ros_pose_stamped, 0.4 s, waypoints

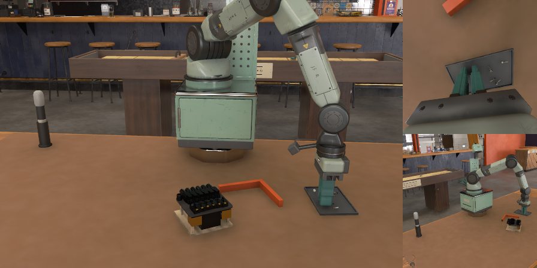R 348 302 20, 0 0 -100, -100 -4 0, 12. Camera 1282 79 502, -94 -10 -32, -10 99 0
pose: {position: {x: 0.3481, y: 0.3017, z: 0.0198}, orientation: {x: -0.722, y: 0.692, z: -0.001, w: 0.000}}
gripper: {position: 0.0122}

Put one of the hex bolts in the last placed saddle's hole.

pose: {position: {x: 0.3488, y: 0.3021, z: 0.0158}, orientation: {x: -0.722, y: 0.692, z: -0.001, w: 0.001}}
